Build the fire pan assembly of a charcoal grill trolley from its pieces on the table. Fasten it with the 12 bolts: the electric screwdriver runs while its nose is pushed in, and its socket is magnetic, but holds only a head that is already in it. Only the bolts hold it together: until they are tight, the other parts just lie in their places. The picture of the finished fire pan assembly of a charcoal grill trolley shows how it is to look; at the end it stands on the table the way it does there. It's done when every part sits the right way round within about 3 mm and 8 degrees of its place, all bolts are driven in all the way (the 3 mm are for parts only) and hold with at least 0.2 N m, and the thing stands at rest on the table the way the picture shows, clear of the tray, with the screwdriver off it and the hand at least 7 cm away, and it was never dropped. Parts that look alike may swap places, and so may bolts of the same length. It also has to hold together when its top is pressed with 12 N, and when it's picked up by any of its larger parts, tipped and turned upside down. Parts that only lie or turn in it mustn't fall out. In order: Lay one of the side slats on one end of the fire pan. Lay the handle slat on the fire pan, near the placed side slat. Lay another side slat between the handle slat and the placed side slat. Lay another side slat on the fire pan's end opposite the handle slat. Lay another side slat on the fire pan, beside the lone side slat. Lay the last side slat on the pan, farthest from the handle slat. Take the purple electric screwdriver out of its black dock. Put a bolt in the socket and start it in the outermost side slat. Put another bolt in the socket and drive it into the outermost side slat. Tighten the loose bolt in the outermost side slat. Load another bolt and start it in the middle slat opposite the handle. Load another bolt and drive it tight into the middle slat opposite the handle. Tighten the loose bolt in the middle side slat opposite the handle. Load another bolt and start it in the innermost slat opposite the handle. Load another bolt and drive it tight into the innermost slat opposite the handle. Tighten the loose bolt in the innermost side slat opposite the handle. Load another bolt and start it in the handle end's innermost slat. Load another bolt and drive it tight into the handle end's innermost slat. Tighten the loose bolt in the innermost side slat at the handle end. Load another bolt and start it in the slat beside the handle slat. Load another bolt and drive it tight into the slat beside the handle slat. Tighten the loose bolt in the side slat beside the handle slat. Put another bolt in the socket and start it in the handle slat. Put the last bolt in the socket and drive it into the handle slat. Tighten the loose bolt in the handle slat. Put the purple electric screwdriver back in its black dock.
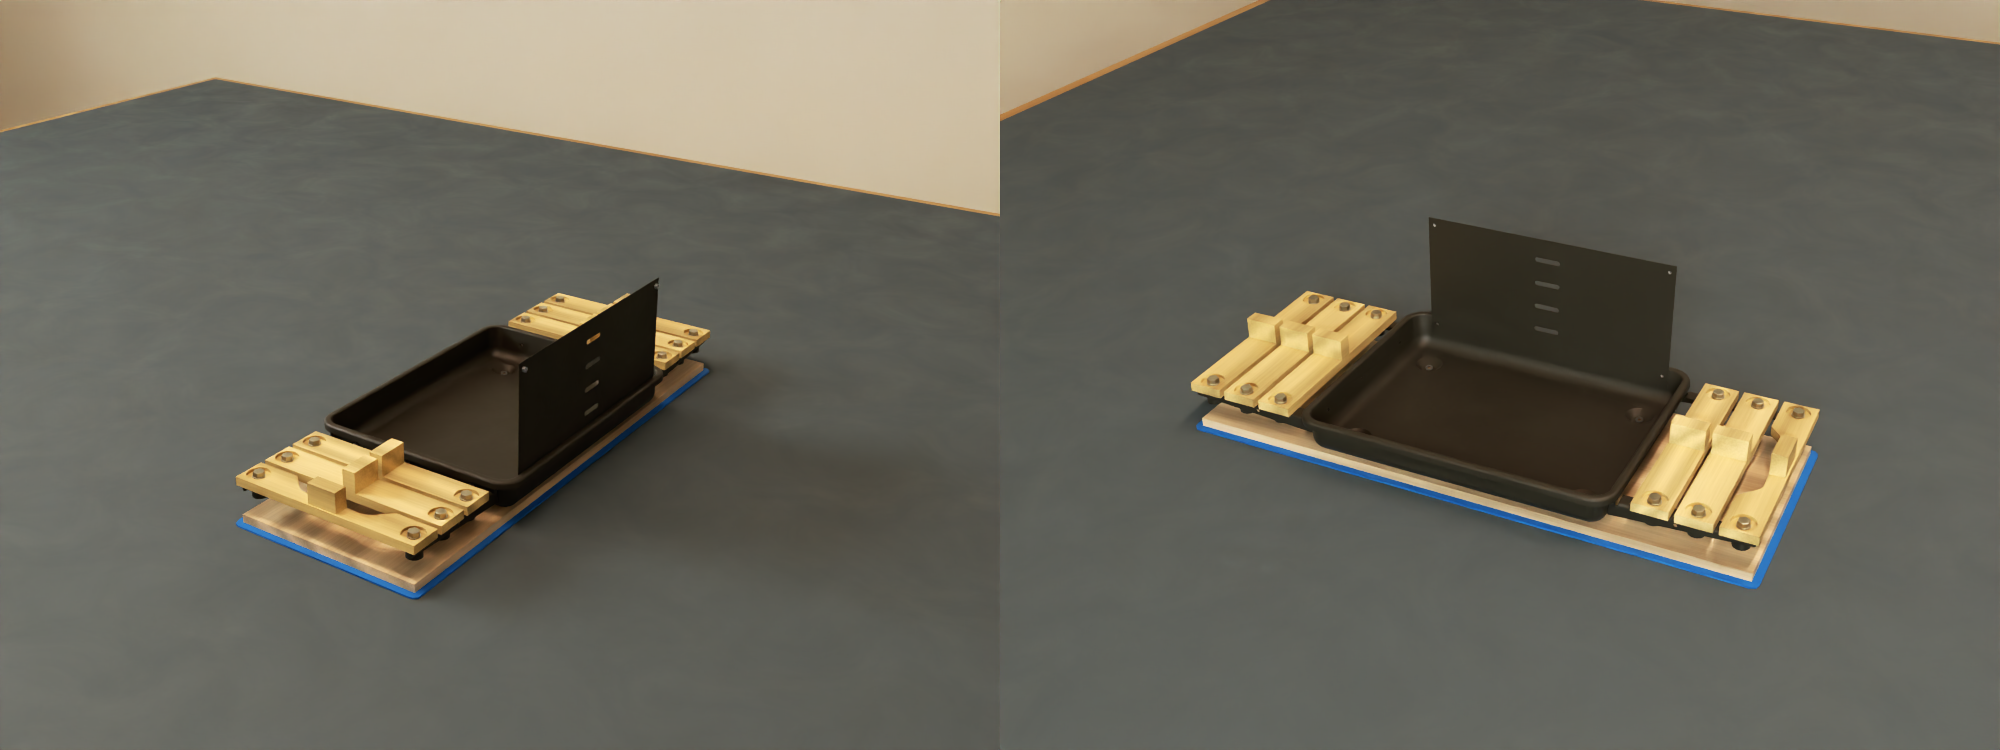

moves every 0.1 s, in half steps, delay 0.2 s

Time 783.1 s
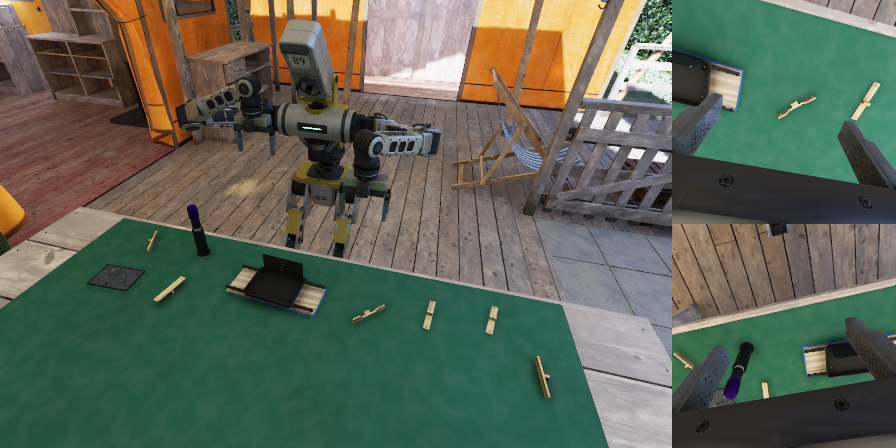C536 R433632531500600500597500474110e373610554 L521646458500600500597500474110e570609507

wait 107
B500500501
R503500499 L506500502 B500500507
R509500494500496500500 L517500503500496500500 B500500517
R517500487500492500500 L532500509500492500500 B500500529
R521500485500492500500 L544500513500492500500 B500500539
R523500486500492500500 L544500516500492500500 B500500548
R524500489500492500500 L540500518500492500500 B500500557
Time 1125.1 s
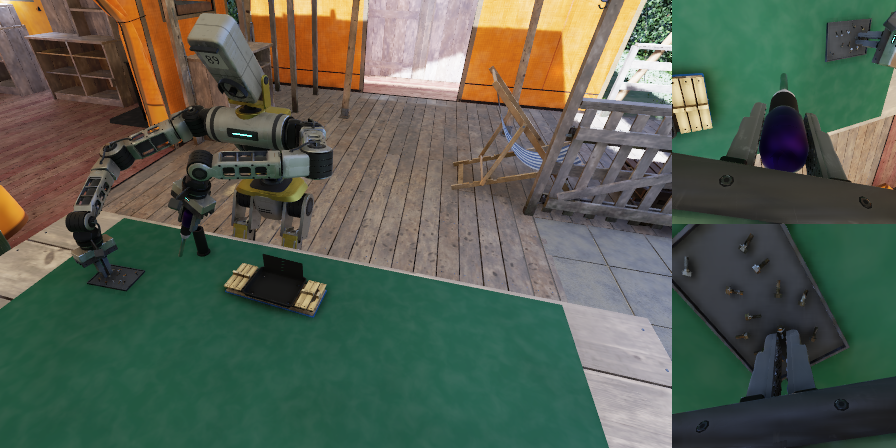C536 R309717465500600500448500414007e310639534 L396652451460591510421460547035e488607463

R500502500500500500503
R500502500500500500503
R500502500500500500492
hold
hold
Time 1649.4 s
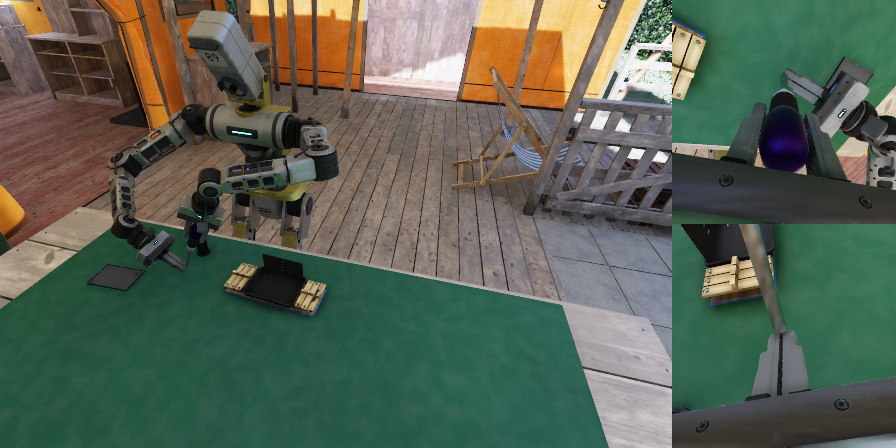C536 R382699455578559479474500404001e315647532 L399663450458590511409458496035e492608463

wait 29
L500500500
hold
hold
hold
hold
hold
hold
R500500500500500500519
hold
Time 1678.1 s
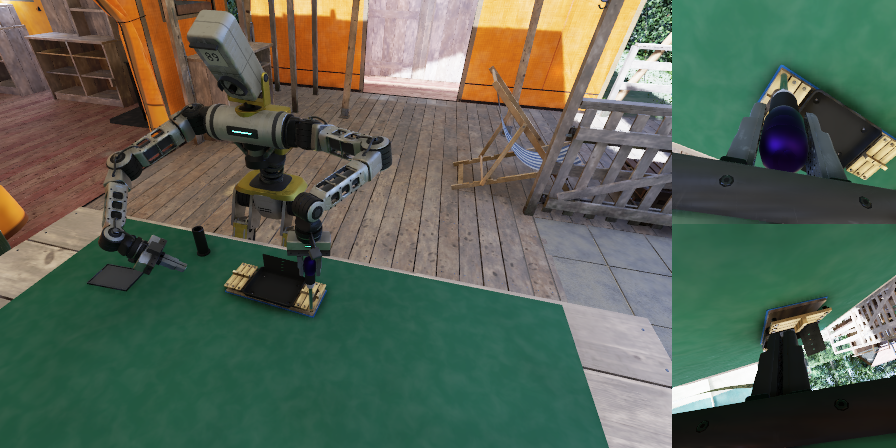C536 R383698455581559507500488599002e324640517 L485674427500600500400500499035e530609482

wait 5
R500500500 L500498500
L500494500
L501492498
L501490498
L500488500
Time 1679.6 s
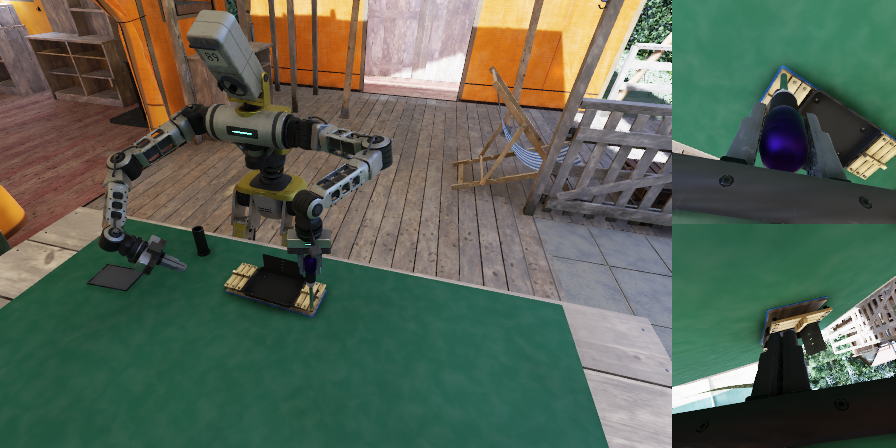C536 R383698455581559507500488599002e324640517 L485673427500600499400500499035e530609483

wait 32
L499494502
L497482501502500501500
L491468504501500503500
L471456508502502508500
L448450515504500512500
L429454519503500514500
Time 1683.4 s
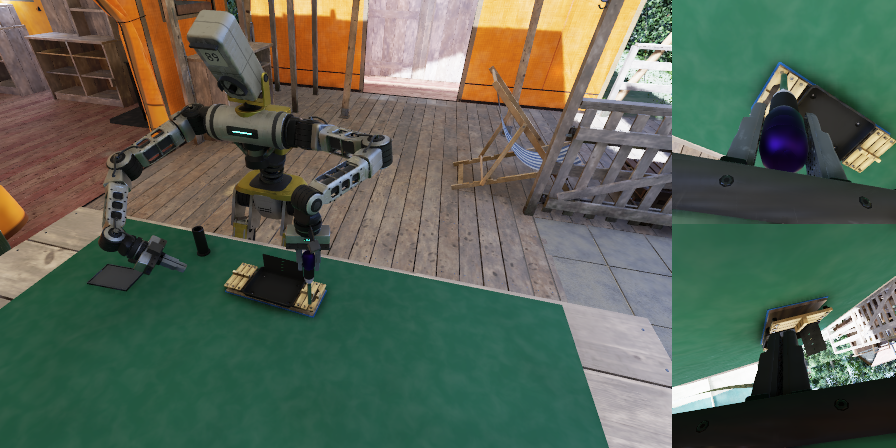C536 R383698455581559507500488599002e324640517 L483668428498600500400498499035e530608483

L414462519502500515500
L407466524504500517500
L406470526505500515500
L406474526505500515500e467484477
L406478526504502517500
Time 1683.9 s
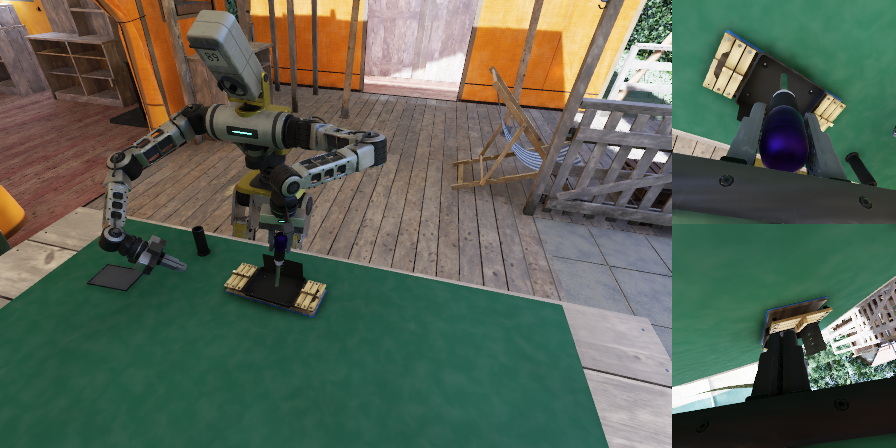C536 R383698455581559507500488599002e324640517 L462657433484599503401484499035e526605479

L404478524504502517500
L403482526503500514500
L403486526503500514500
L403490526503500514500e453492477
L401496525503500514500
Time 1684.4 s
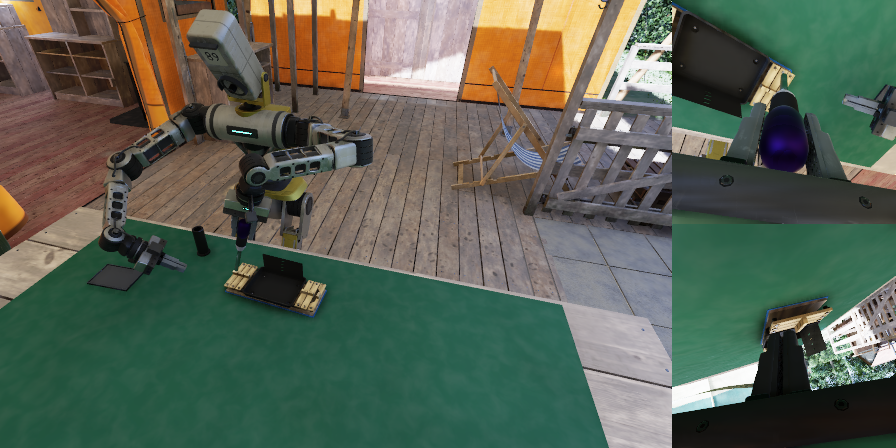C536 R383698455581559507500488599002e324640517 L435652441471596507404472498035e515602473

L401500525504500512500
L404508524502500511500
L413516521501500510500
L434526518
L455530512
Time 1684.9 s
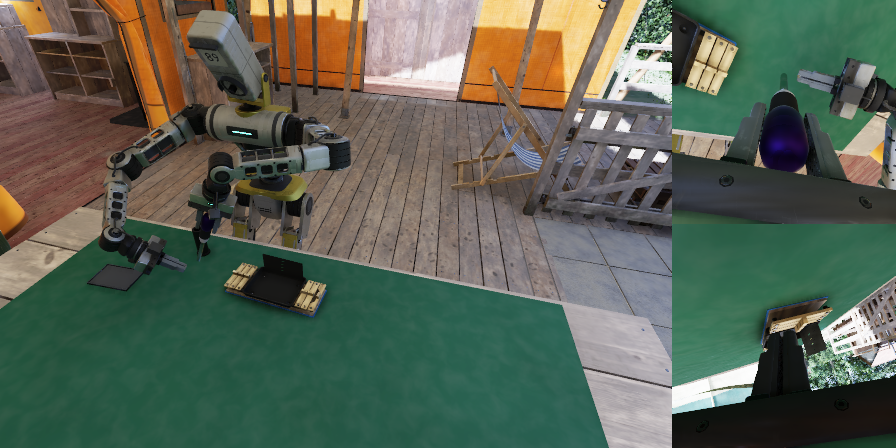C536 R383698455581559507500488599002e324640517 L411652447462592510408462498035e500602466

L474530507e477506495
L488524504
L494514501
R500498500 L500508500
L500504500
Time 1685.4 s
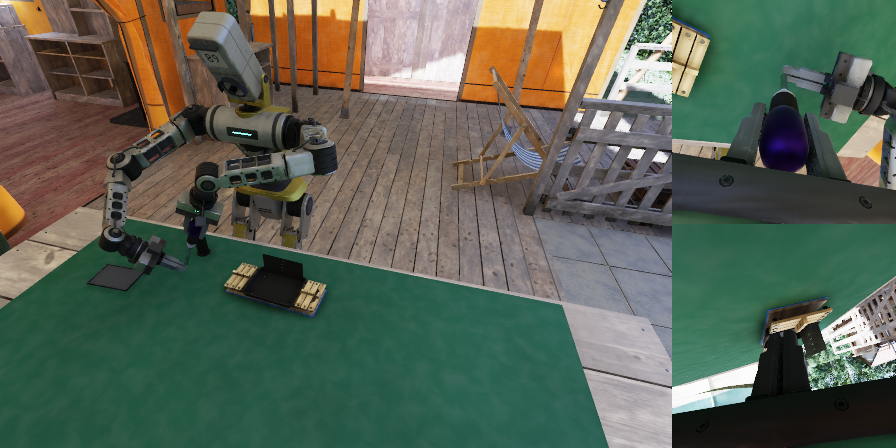C536 R383698455581559507500488599002e323641517 L399660451460591510408460497035e491604464

L498504499
L498504499
L500502500
hold
hold
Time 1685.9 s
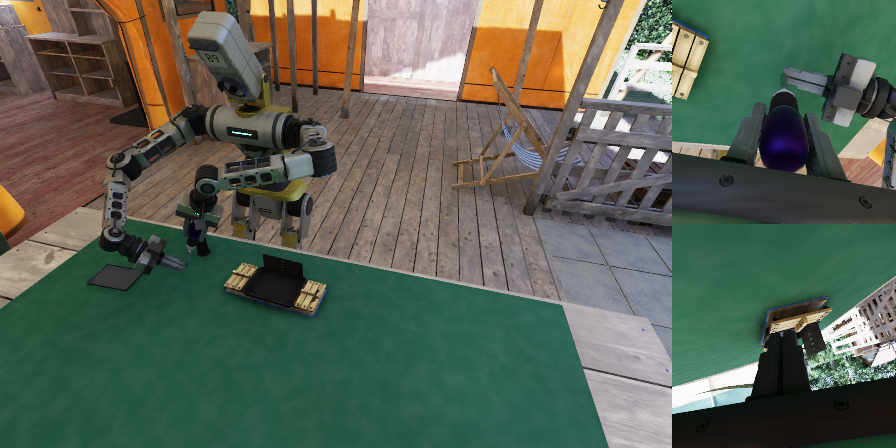C536 R383698455581559507500488599002e323641517 L399662450460591510408460497035e490605463

L500500500
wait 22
L499500502
L496500502
L494498501
L493498500
L494500501
L497504501
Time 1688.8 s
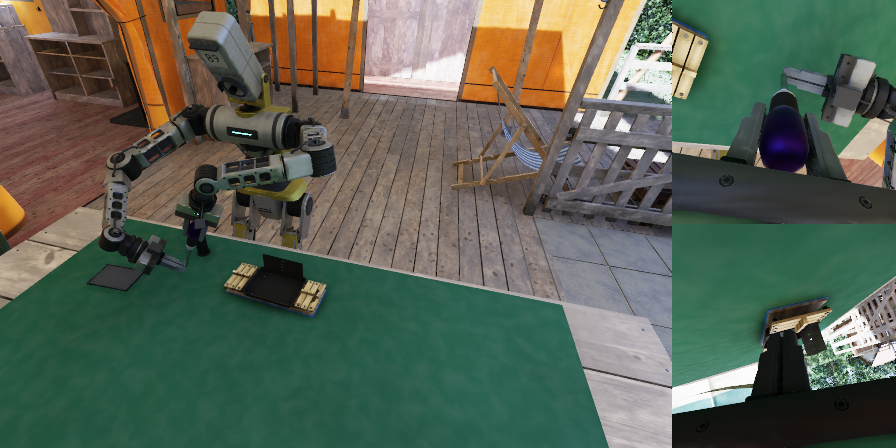C536 R383698455580559507500488599002e323641517 L398662451460591510408460497035e490605463

L499508502
L497508501
L494508501
hold
L497506501
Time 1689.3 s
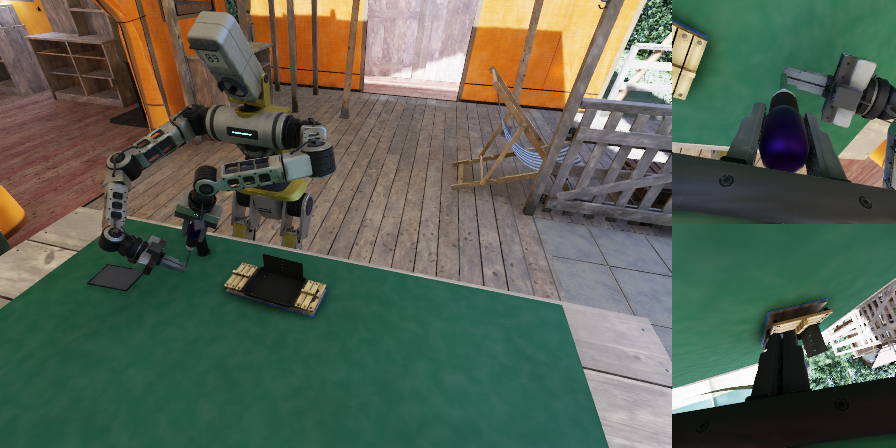C536 R382699455580560507500488599002e323641517 L398663451460591510408460497035e489605463

L497508501
L499504502
L500498500
L503496499
hold
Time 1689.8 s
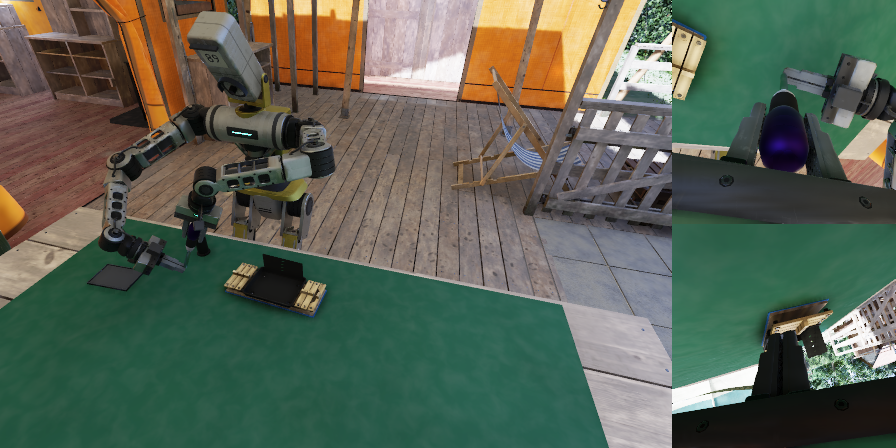C536 R382699455580560507501488599002e323641517 L398663451460591510408460497035e489606463

hold
hold
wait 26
R502498501501500498518
hold
hold
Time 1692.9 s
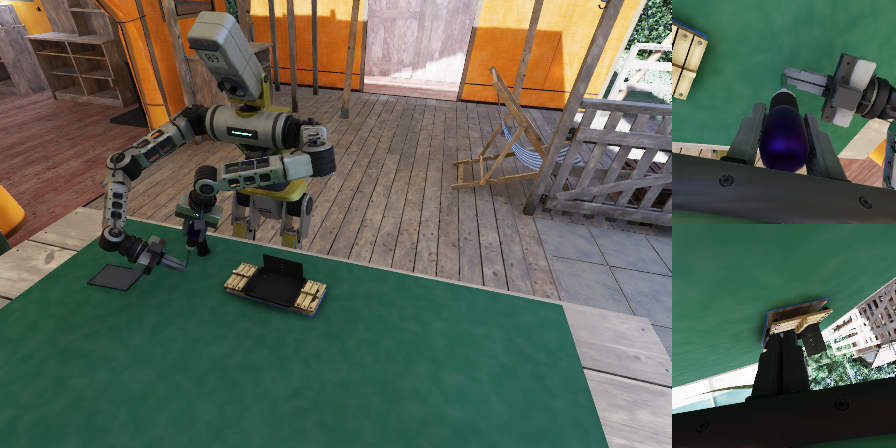C536 R383698455580559507500488599003e323641517 L398662451460591510408460497035e490605463

hold
R493498500 L503490499
R481488497 L508476498
R470478495498498503500 L524464496
R461474499492494509500 L544458495499500494500
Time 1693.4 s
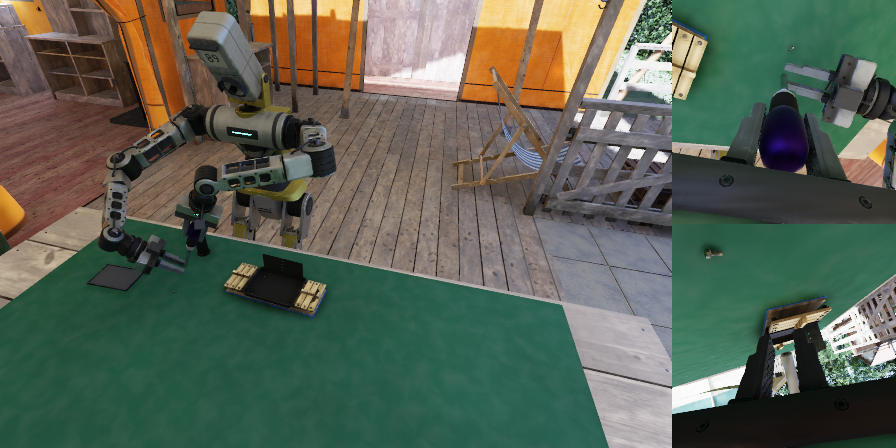C536 R382698455581559507500488599020e323641517 L398662451460591510408460497035e490605463

R456476505483488520500 L567460495498500489500
R453484518472478532500 L591468498497500486500
R455488526466468542500 L607480499496500483500
R461492532468464546500 L610490501496500483500e570486532
R465494537470462547500 L609498503496500483500
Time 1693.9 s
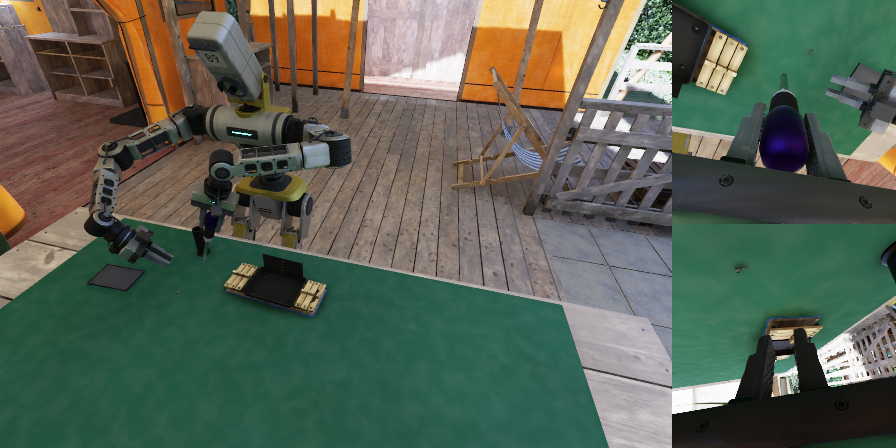C536 R370692457567574506488503599020e318633521 L416652449467594508405467498035e500600467

R466494542475460548500 L611504504498500485500
R464494546479458548500 L612508502498500485500
R462496552483456546500 L612510502496500483500
R462494556487458544500 L609514503496500483500
R462490561492464540500 L608516505497500486500e561516550
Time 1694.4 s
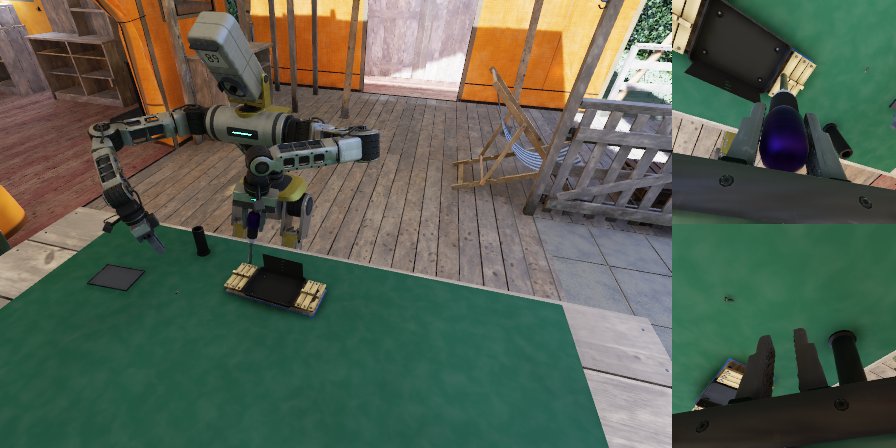C536 R361690468526597502448512585020e311619526 L446653449481598504402481499035e520600476

R466490554496474528500 L609518507497500486500
R473492542499488513500 L608520509497500486500
R482496529 L604526507497500486500
L600532502499500487500
R498500503 L586542502499500490500
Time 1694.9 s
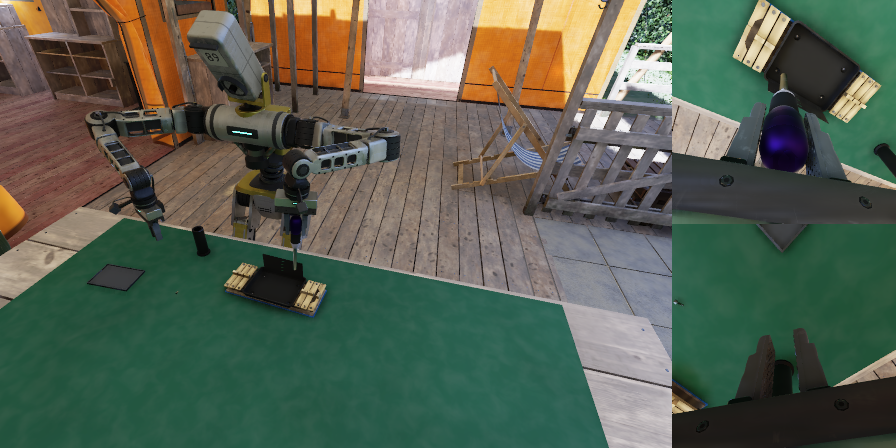C536 R352688482500600499428501569020e307612534 L476658451494600501400494499035e537606490

R500500500 L560546502499500494500
L533544504499500497500
L513534501
L503520499
L498508499
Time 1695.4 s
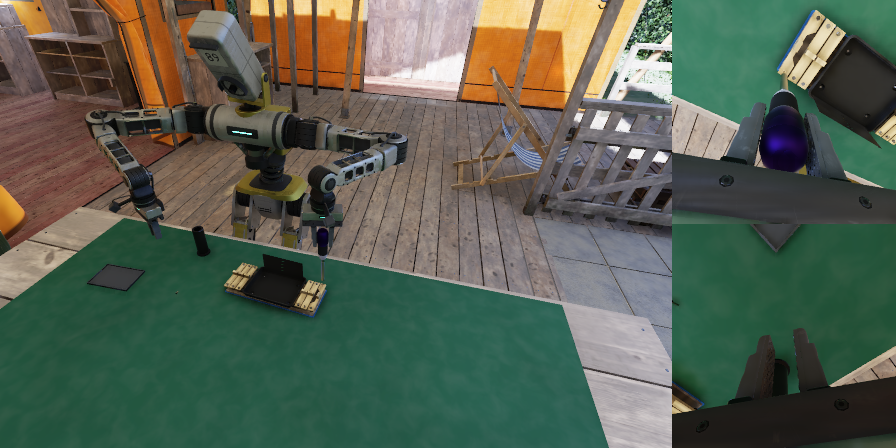C536 R352688483500600499428500569020e306612535 L493668451500600500400500499035e545613502

hold
hold
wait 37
L498502499
L497502498
hold
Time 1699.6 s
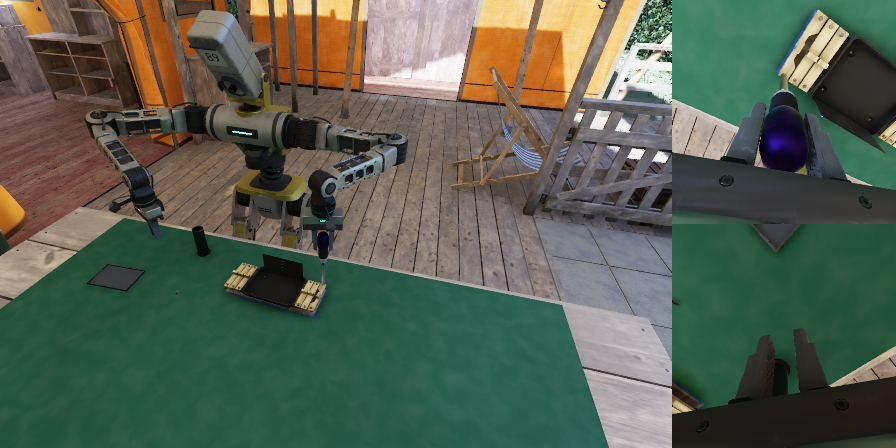C536 R352688483500600500428500569020e306612535 L493671451500600500400500499035e545614502

L498502499
L500504500
L500504500
L500502500
hold
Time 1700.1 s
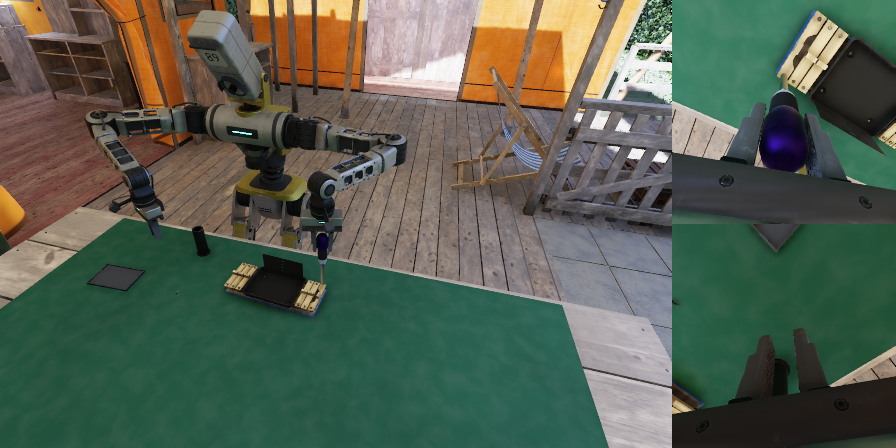C536 R352688483500600500428500569020e306612535 L492673451500600500400500499035e544614501

L502500501
hold
hold
hold
hold
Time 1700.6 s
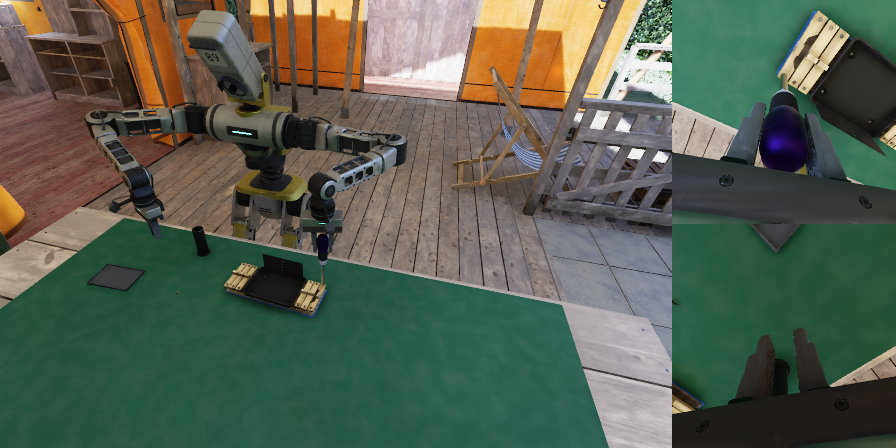C536 R352688483500600500428500569020e306612535 L493673451500600500400500499035e544614501

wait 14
L500502500
L499506502
hold
L498502503
L498500503
hold
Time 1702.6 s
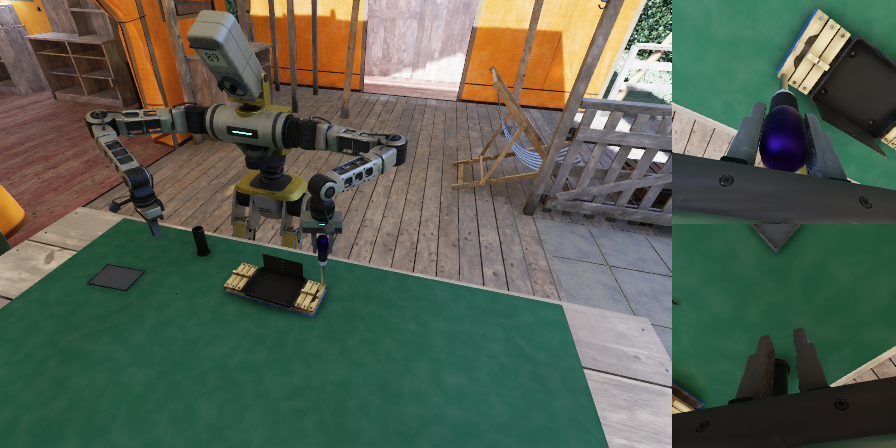C536 R352688483500600500428500569020e306612535 L493674451500600500400500499035e544614501

hold
L499498497
hold
hold
hold
L500498500
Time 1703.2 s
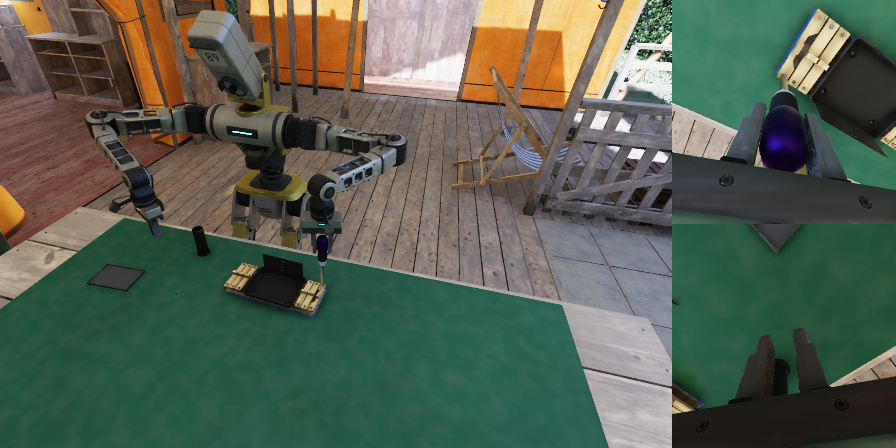C536 R352688483500600500428500569020e306612535 L492674451500600500400500499035e544614501

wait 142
R501502498500498500500
R509506489500494500500
R517514477500490500489
R528522459500480500500
R538526444500468500500
R547528433500458500500e552512429
R551528426500452500500
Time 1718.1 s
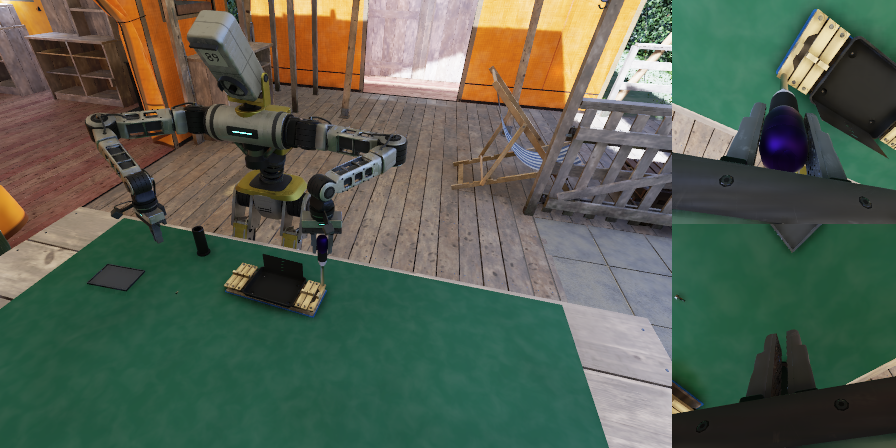C536 R355691478500600500422500563008e309614529 L492674451500600500400500499035e544614501

R553532424500446500500
R550538428498444499500
R545544436497448501500
R539552446497456501500
R525556464498472499500
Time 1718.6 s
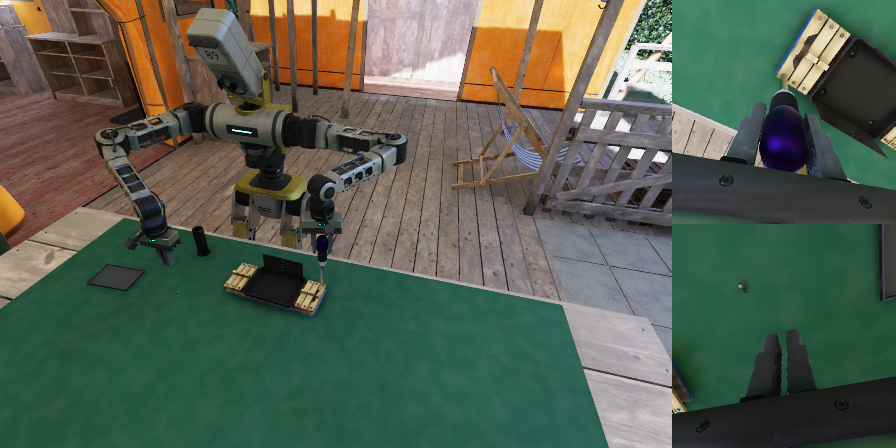C536 R369700458500600501402500521008e326620511 L492675451500600500400500499035e544613501

R511554479
R503542492
R501528498 L500498500
R498514499499500502500
hold
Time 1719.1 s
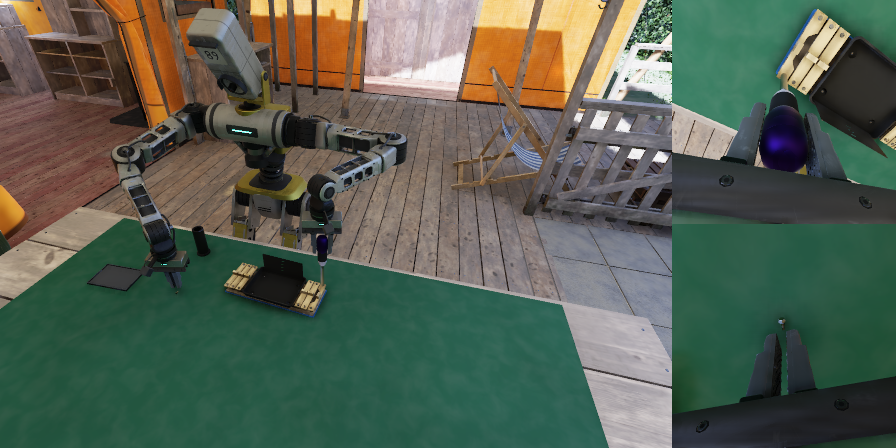C536 R375713450501600500400501499008e337629504 L492674451500600500400500499035e544613501

hold
R499500502 L500498500
hold
hold
hold
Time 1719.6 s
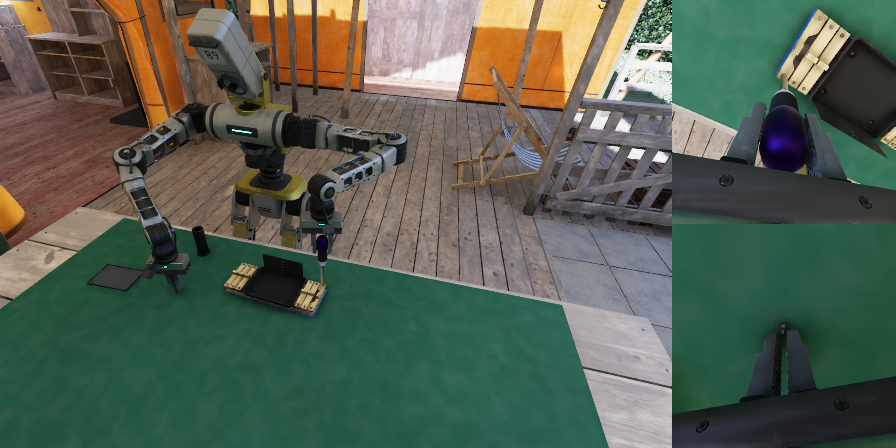C536 R375715450500600500400500499008e338630504 L492674451500600500400500499035e544613501

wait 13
R500504500500502500500
R502510501500504500500
R502512501500504500500
R499512502
hold
hold
